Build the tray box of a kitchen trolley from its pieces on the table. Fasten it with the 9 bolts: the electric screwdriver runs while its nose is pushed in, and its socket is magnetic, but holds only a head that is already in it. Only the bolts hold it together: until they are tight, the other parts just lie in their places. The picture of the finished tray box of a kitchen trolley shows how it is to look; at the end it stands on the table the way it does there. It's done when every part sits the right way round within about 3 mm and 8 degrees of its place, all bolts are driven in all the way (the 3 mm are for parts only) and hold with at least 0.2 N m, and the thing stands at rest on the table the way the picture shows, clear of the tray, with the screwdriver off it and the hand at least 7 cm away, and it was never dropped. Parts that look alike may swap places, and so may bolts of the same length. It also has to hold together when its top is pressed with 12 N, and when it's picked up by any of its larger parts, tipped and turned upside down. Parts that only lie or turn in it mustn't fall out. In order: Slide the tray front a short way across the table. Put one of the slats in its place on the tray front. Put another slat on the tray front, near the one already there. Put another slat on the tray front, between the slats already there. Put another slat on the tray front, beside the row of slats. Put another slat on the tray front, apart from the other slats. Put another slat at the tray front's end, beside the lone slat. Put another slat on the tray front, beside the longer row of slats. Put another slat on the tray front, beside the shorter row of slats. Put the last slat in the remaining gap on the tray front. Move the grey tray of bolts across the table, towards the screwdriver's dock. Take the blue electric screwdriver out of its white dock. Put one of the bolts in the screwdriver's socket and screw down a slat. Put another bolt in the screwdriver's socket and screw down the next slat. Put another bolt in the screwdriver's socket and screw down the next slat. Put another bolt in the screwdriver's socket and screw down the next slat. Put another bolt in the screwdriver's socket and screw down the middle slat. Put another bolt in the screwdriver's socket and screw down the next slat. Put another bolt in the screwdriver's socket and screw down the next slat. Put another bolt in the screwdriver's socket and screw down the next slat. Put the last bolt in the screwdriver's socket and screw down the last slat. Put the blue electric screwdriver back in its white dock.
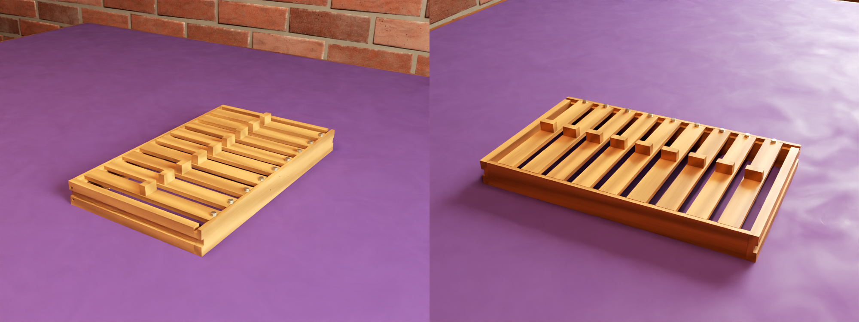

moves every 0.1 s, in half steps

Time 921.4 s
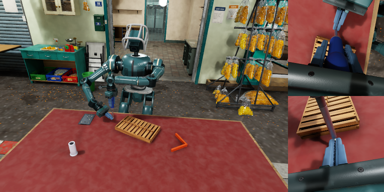C528 R437708539582543462458499409002e364669623 L443676534502600498540501592036e515628549

hold
hold
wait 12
L501500506
L499500504
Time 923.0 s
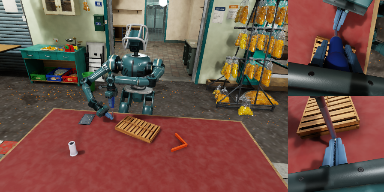C528 R437708539582543462458499409002e363669623 L443676535502600497540502592036e515629549

L497500498
L496500492
L504500498
L505500503
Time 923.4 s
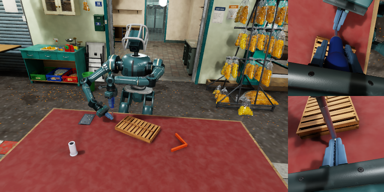C528 R437708539582543462458499409002e363669623 L443676534502600498540501592036e515628549

L498500503
L493500500
L501500498
L507500497
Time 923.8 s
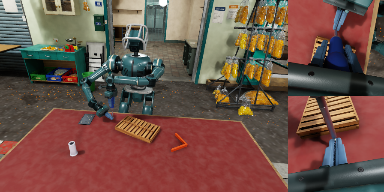C528 R437708539582543462458499409002e363669623 L443676534502600498540501592036e514628549

L504500501
L499500504
L498500503
L500500500
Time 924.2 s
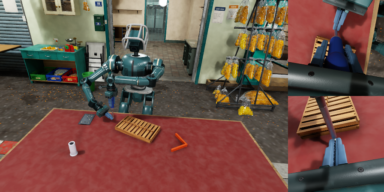C528 R437708539582543462458499409002e363669623 L443676534502600498540501592036e515628549

hold
L501500498
hold
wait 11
L500500500500498500500
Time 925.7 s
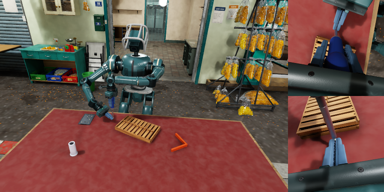C528 R437708539582543462458499409002e364669623 L443676534502600498540501592036e515629549

L500500500500484500500
L500500500500468500500
L499500502500460500500
L499500502500460500500
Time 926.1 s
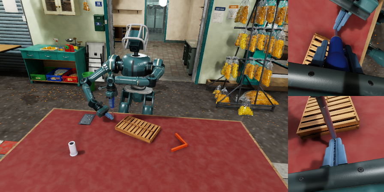C528 R437708539582543462458499409001e364669623 L443676535502600499521501598036e515629549

L499500502500462500500
L499500502500460500500
L499500502500460500500
L499500502500462500500
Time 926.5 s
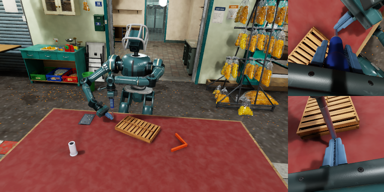C528 R437708539582543462458499409001e363669623 L443677535503600499491501600036e515629549

L500500500500462500500
L500500500502460501500
L500500500502460501500
L500498500500460500500
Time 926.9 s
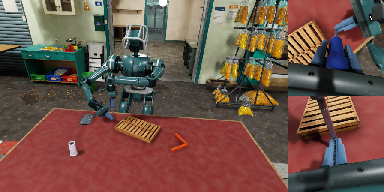C528 R437708539582543462458499409001e363669623 L444677536503600500463501593036e515629549

L499498502500460500500
L499498502500462500500
L500498500500462500500
L500498500502464501500
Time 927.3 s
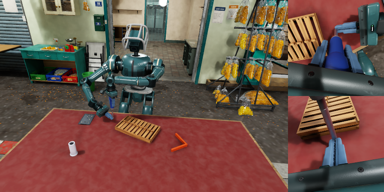C528 R437708539582543462458499409002e363669623 L443677537503600501437501578036e515629549

L500496500502476501500
hold
hold
hold
hold
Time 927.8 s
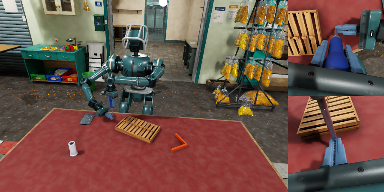C528 R437708539582543462458499409001e363669623 L443677537502600501430501571036e515629549

hold
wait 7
R500502500500500500515
R500502500500500500508 L500498500
L500500500
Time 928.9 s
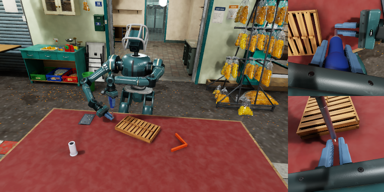C528 R437708539582543462458499409009e364669623 L443677537502600502430500571036e515629549

hold
hold
L500494500
L500488500
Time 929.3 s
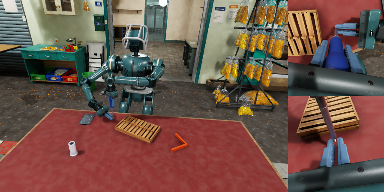C528 R437708539582543462458499409008e364669623 L443676537502600502430500571036e515629549

L500482500
L500478500
L505480493
R500498500500500500492 L511486483
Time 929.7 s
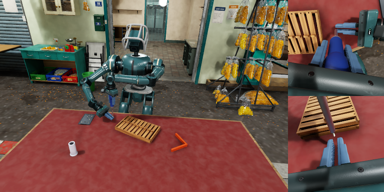C528 R437708539582543462458499409008e364669623 L444673536502600502430500571036e515627549

R504494498502502501500 L520492467
R509488497501504503500 L525492452
R522482493504508505500 L534494436
R534480492506514509500 L538498427
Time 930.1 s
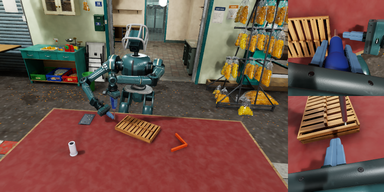C528 R441705538579546459454500411000e363667622 L450672525502600502430500571036e518626548

R542482488508518510500e492450456 L533504438497500501500
R542486488506518509500 L524508458
R542488488507516507500e509468455 L517510471
R546492490507516507500 L515512474
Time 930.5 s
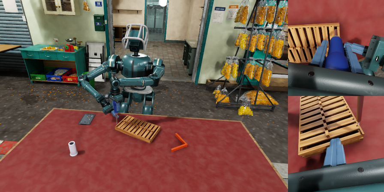C528 R451702536570553452443500418000e363658612 L455674516502600501430501571036e520626548

R552496487508522510500e536540476 L512516479
R552500484508524510500 L509520487
R540504484506522509500 L505518493
R530508489503516507500 L501510498
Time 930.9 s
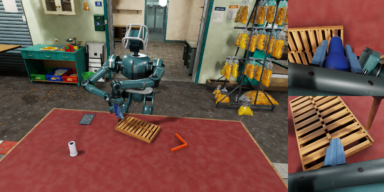C528 R461702533558560445431500427000e371667607 L456678513502600501430501571036e520628547

R516510494501510503500 L498504499
R507508497
hold
hold
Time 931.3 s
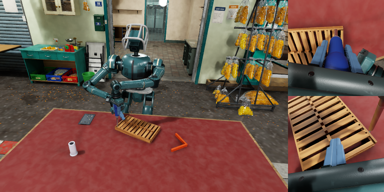C528 R463703533556560443429499429000e374670606 L456678513502600501430501571036e520629547

hold
R500502500
hold
hold
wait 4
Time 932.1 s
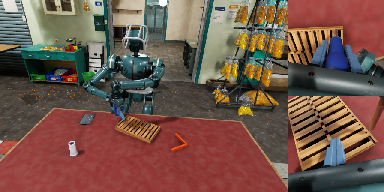C528 R463703533556560443429499429000e374670606 L456678513502600501430501571036e520629547

hold
hold
hold
hold
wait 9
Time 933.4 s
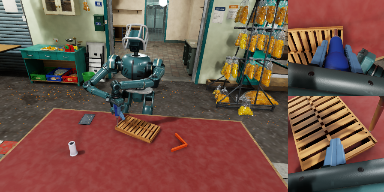C528 R463703533556560443429499429000e374670606 L456678513502600501430501571036e520629547

hold
hold
hold
hold
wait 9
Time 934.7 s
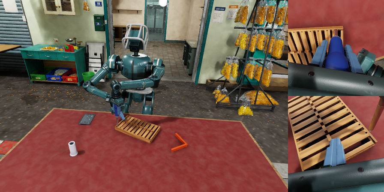C528 R463703533556560443429499429000e374670606 L456678513502600501430501571036e520629547

L503498502
L509500501
L512502501
L506504502
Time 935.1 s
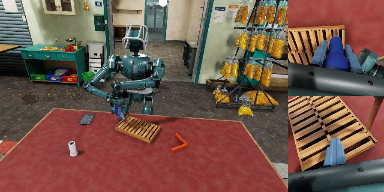C528 R463703533556561443429499429000e374670606 L458679513502600501430501571036e522629547

L502506501
hold
L501502498
L500502500
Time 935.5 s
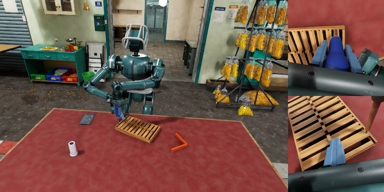C528 R463703533556560443429499429000e374670606 L458680513502600501430501571036e522630547

hold
L500500500
L500500500
L500502500
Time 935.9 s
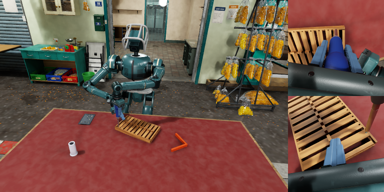C528 R463703533556560443429499429000e374670606 L458681513502600501430501571036e522630547

L499502502
L499502502
L497502501
L498502499
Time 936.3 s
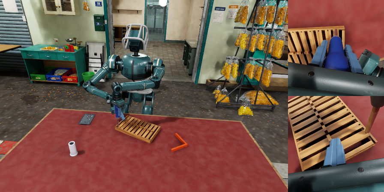C528 R463703533556560443429499429000e374670606 L457682513502600501430501571036e522631547

L500502500
hold
L500498500
hold
